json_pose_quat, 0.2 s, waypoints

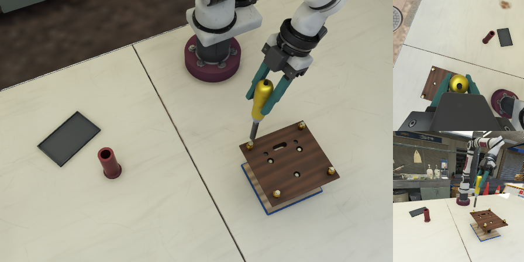R 361 -88 320, 7 -39 -92, -98 -19 0, 34. Camera 719 -395 1005, -45 21 -87, 43 90 0
{"arm": {"position": [0.361, -0.088, 0.320], "rotation": [0.130, 0.755, -0.624, 0.155], "gripper": 0.034}}

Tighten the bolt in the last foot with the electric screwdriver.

{"arm": {"position": [0.361, -0.090, 0.308], "rotation": [0.132, 0.755, -0.623, 0.156], "gripper": 0.000}}
